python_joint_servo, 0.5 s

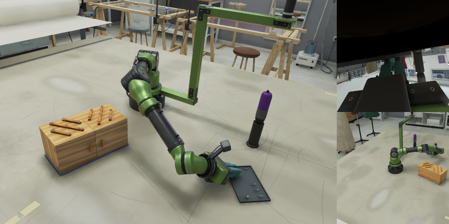R joints -24 80 49 59 -9 79 47, 224 504 781, -75 48 -46, -53 -85 0, 11. Camera 879 607 1348, -75 -42 -51, -52 85 6
arm.servo_j([-0.415, 1.394, 0.850, 1.036, -0.158, 1.383, 0.814])
arm.gripper.move(0.011)

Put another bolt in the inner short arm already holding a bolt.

arm.servo_j([-0.413, 1.391, 0.850, 1.039, -0.158, 1.383, 0.815])
arm.gripper.move(0.000)
